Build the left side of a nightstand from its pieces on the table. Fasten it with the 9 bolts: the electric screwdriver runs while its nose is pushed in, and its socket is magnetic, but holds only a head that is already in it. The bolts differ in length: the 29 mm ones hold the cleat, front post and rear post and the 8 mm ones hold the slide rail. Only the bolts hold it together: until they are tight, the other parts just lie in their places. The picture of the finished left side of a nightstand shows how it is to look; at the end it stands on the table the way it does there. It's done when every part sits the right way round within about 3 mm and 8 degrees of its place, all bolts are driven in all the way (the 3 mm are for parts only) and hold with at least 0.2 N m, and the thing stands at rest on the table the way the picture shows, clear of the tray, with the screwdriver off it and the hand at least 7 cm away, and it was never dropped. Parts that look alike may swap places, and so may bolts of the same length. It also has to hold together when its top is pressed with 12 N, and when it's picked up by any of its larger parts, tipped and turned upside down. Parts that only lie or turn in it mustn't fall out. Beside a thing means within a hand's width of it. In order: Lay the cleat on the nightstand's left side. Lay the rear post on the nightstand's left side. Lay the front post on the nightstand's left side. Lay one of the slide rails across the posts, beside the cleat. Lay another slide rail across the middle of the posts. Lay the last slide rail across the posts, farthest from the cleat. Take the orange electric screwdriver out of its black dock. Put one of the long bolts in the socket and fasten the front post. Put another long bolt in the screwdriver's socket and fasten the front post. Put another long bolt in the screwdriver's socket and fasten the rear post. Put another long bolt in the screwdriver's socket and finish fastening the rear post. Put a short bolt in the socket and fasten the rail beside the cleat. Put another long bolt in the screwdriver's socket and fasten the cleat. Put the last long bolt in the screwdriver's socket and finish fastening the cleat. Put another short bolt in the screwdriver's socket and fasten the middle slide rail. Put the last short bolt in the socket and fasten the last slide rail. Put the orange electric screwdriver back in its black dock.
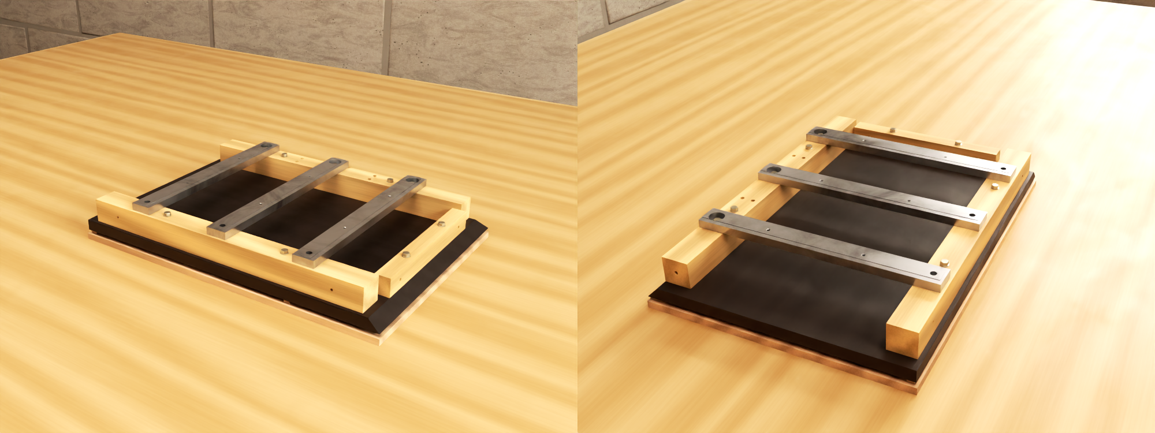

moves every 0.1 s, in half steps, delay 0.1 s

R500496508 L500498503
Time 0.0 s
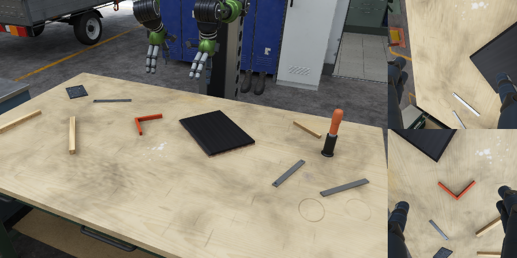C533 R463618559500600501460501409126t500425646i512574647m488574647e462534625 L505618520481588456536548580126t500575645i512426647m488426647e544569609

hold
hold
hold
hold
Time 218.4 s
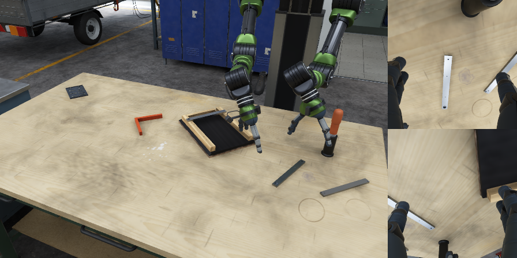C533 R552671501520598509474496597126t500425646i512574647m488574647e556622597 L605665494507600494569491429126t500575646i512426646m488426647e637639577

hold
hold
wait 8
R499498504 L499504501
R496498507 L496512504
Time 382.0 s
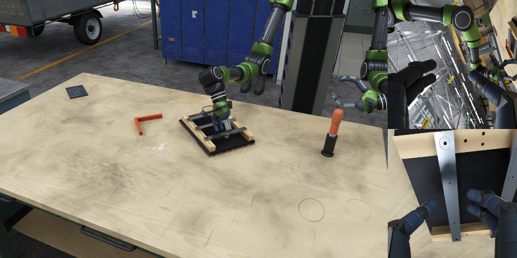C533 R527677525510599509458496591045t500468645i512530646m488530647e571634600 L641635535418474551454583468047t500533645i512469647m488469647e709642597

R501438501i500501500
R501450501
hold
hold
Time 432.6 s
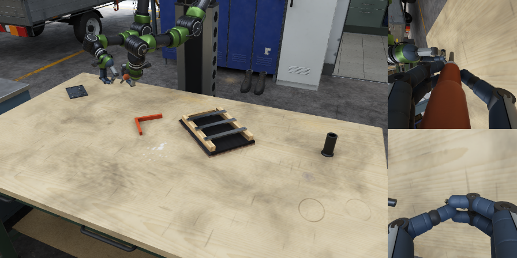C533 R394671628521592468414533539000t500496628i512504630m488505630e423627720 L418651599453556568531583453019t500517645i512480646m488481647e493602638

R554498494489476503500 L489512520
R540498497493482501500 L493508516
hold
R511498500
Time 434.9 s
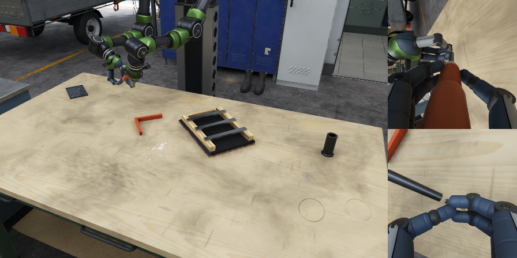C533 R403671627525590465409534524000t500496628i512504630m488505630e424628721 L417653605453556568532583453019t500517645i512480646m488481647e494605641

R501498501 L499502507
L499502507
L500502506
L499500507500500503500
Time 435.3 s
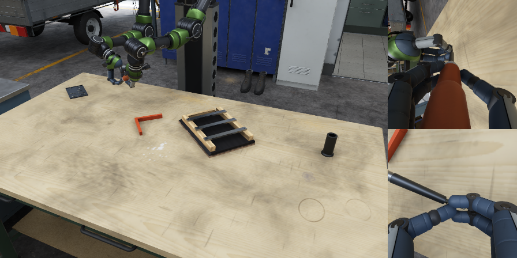C533 R403671627525590465409534524000t500496628i512504630m488505630e424628721 L416654606453556568532583454019t500517645i512480646m488481647e494605642

L499500504493506510500
L499500504486516520500
L499498504480524528500
L500496503478530534500
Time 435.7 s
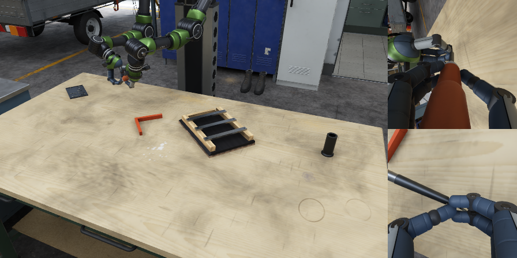C533 R403671627525590465409534524000t500497628i512504630m488505630e424628721 L416655606453556568524582449019t500517645i512480646m488481647e495607643

L500496503475530537500
L501496501475532537500
L501496501475530537500
L501496501475530537500
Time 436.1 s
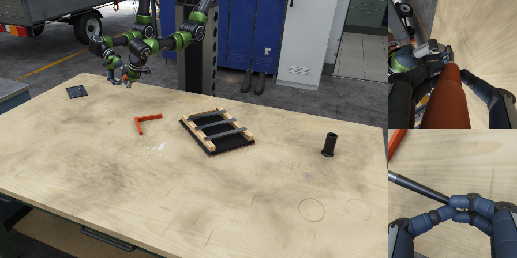C533 R403671627525590465409534524000t500497628i512504630m488505630e424628721 L416654606453556568499577436019t500517645i512480646m488481647e498610646

L501496501475530537500
L500498503475530537500
L500496503475532537500
L501496504475532537500
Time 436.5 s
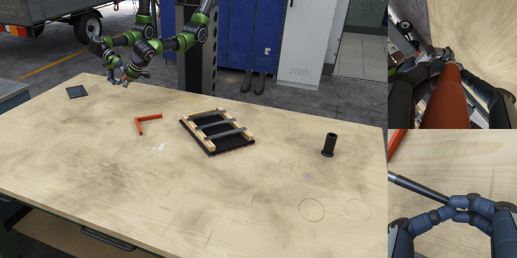C533 R403671627525590465409534524000t500497628i512504630m488505630e424628721 L415654606454556568473564429019t500517645i512480646m488481646e501612648

L500496503475530537500
L501498504476530535500
L501498501482522527500
hold
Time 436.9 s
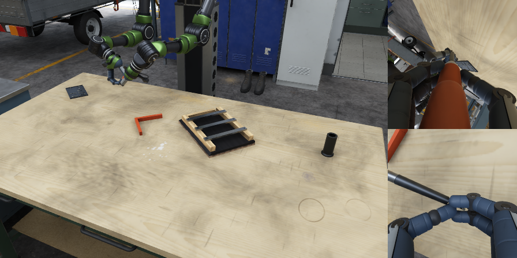C533 R403671627525590465409534524000t500497628i512504630m488505630e424628721 L415654606454557568449546428019t500517645i512481646m488481646e503614649

L503498503501498499500
L503498503513486484500
L503498503520476472500
L503498503524472467500
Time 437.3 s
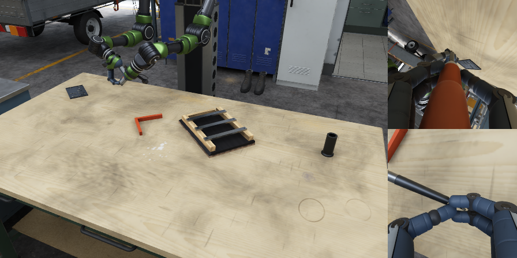C533 R403671627525590465409534524000t500497628i512504630m488505630e424628721 L415654606454556568450547427019t500517645i512481646m488481646e503614649

L503500503525470463500
L501500501525468463500
L500498503527468462500
L500498503525468463500
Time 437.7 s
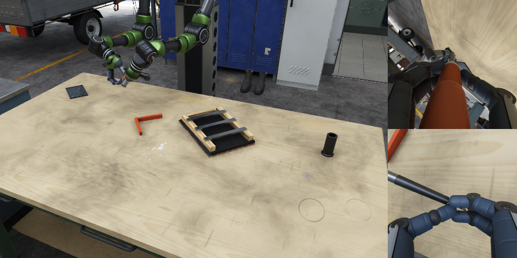C533 R403671627525590465409534524000t500497628i512504630m488505630e424628721 L416654606453556568473565429019t500517645i512481646m488481646e501612648

L503498503525470463500
Ri500498499 L503498503525470463500
L503498503525470463500
L501498501525468463500
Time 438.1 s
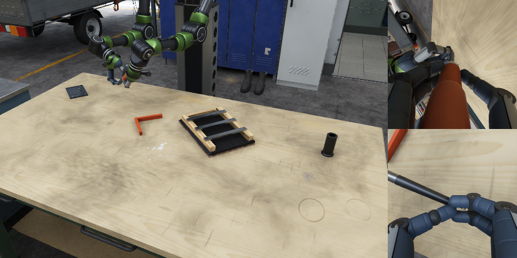C533 R403671627525590465409534524000t500497628i512505630m488505630e424628721 L416654606453556568499577437019t500517645i512481646m488481646e498609645

L501498501525468463500
L503498503525470463500
L503498503520478472500
L503498503511486483500
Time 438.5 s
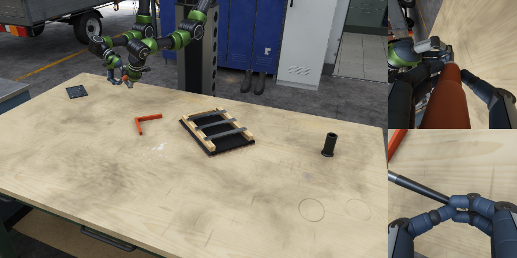C533 R403671627525590465409534524000t500497628i512504630m488505630e424628721 L416654606452555568525583450019t500517645i512481646m488481646e494606642

hold
hold
hold
hold
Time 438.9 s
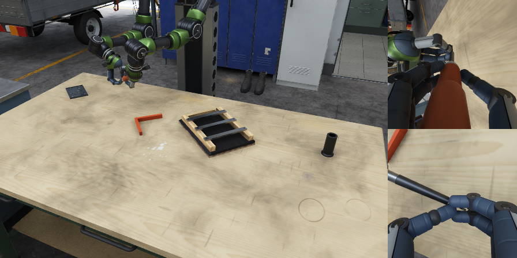C533 R403671627525590465409534524000t500497628i512504630m488505630e424628721 L416655606452556568531583454019t500517645i512481646m488481646e494605642

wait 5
R501498501
R500500506t500501500
R499502507i500499499
R497504508
R497506508 L501496501
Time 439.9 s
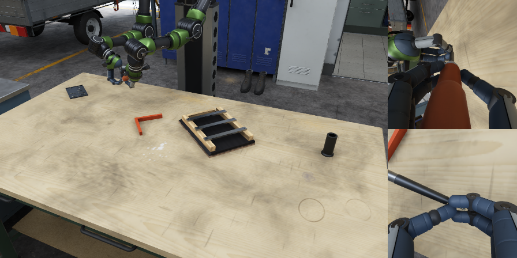C533 R403672627525590465409534524000t500497628i512504630m488505630e424628721 L416655606452556568531583454019t500517645i512481646m488481646e494605642

R497506508
R497504508
hold
hold
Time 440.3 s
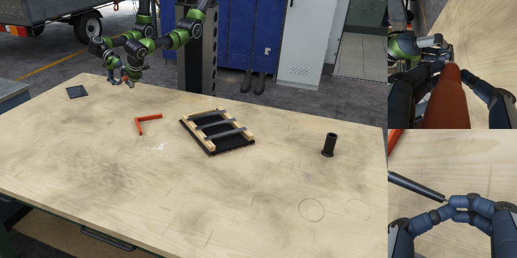C533 R402672628525590465409534524000t500497628i512504630m488505630e425628721 L416655606452556568531583454019t500517645i512481646m488481646e494605642

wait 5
R501500501t500499500m500499500
Rt500497501i500502500m500502500
Rt500493501i500506500m500505500
Rt500492501i500507500m500506500
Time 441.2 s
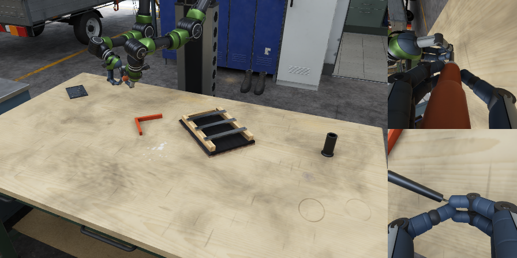C533 R402673628525590465409534524000t500495629i512505630m488506630e425628721 L416654606452556568531583454019t500517645i512481646m488481646e494605642

Ri500506501m500505501
hold
hold
hold
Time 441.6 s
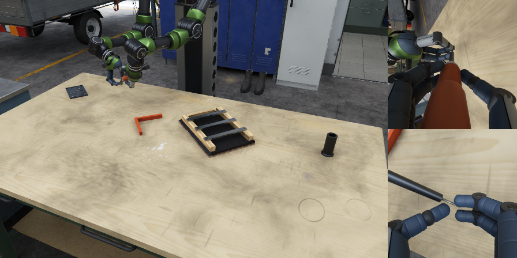C533 R402673628525590465409534524007t500488629i512511631m488511631e425628721 L416654606452556568531583454019t500517645i512481646m488481646e494605642

Rt500499500m500501500
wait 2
R501496504
R500492506
R499482507
R496472510
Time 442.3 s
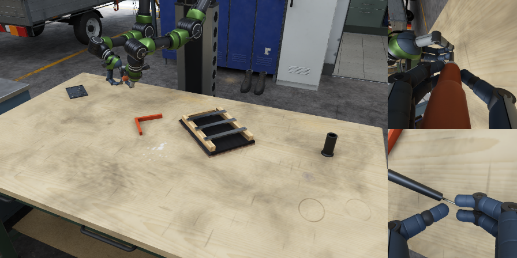C533 R402672629525590465409534524008t500487629i512512631m488512631e425628722 L416654606452556568531583454019t500517645i512481646m488481646e494605642

R492460514
R490454518
R490454518
R493464516
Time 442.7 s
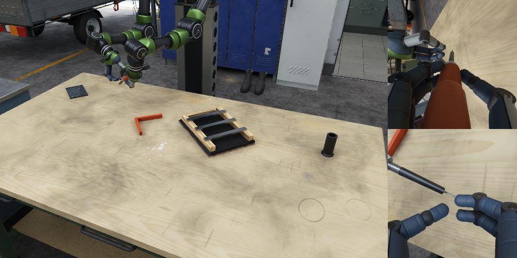C533 R400666631525590465409534524008t500487629i512512631m488512631e425628722 L416654606452556568531583454019t500517645i512481646m488481646e494605642

R496476510
hold
hold
R501498501
